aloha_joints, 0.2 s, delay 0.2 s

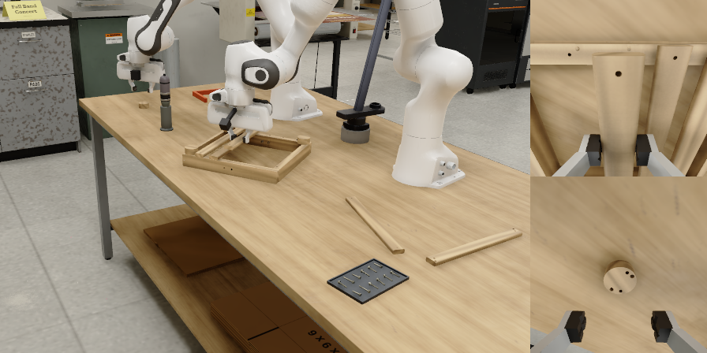R joints -20 29 -17 122 15 31 93, 516 -707 78, 0 0 -100, -63 77 0, 58. L joints 4 24 31 130 -25 31 -90, 484 39 94, 0 1 -100, 57 -82 0, 28. Camera 1286 1488 658, -49 -79 -38, -86 52 3
[0.076, 0.427, 0.539, 2.270, -0.441, 0.541, -1.570, 0.35, -0.346, 0.507, -0.292, 2.123, 0.268, 0.547, 1.622, 0.73]

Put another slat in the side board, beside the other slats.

[0.120, 0.494, 0.486, 2.247, -0.503, 0.508, -1.525, 0.00, -0.346, 0.507, -0.292, 2.123, 0.268, 0.547, 1.622, 0.73]
